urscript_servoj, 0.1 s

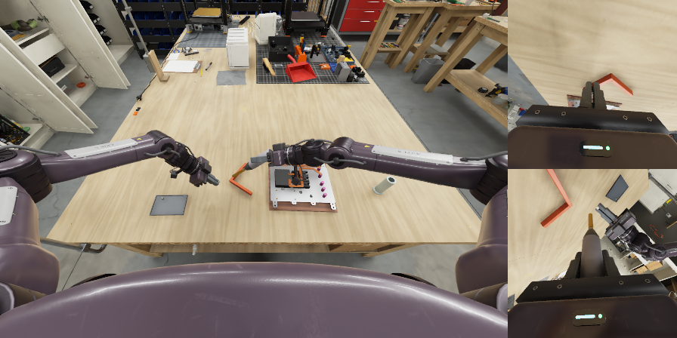R joints 79 52 -106 105 -11 10 107, 522 -13 230, 29 83 -49, -64 54 54, 36. L joints 77 48 -106 85 -46 17 43, 502 166 91, -1 -49 -87, 100 7 -5, 3. Torso joints 789. Base. Head 0 55. Camera 130 0 728, 57 0 -82, 0 -100 0
servoj([1.3709, 0.9049, -1.8455, 1.8319, -0.1897, 0.1694, 1.8725]) # right
rq_move(172) # right
servoj([1.3439, 0.8420, -1.8540, 1.4858, -0.7950, 0.3030, 0.7505]) # left
rq_move(249) # left
set_torso([0.789])
set_base([0.000, 0.000, 0.0000])
set_head([-0.0016, 0.9590])

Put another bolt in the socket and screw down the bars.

servoj([1.3804, 0.9124, -1.8412, 1.8435, -0.1965, 0.1692, 1.8802]) # right
rq_move(255) # right
servoj([1.3674, 0.7980, -1.8725, 1.4884, -0.7315, 0.3346, 0.7494]) # left
rq_move(254) # left
set_torso([0.784])
set_base([0.000, 0.000, 0.0005])
